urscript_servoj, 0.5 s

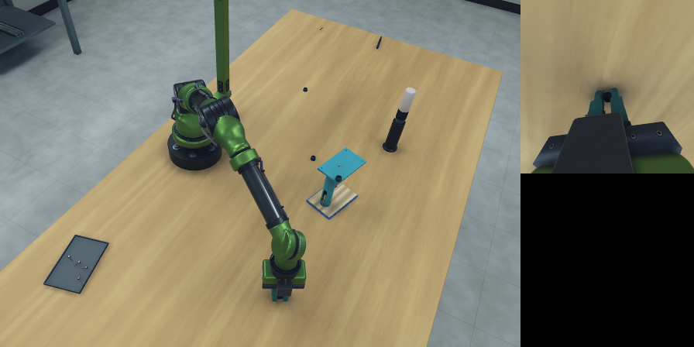R joints 41 57 13 64 -32 71 13, 461 -309 772, 0 0 -100, -87 -50 0, 16. Camera 613 -773 1724, -30 61 -74, 87 48 4
servoj([0.7151, 0.9987, 0.2313, 1.1151, -0.5531, 1.2320, 0.2311])
rq_move(211)

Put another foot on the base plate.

servoj([0.6990, 0.9102, 0.2424, 1.1451, -0.5673, 1.3030, 0.1647])
rq_move(218)
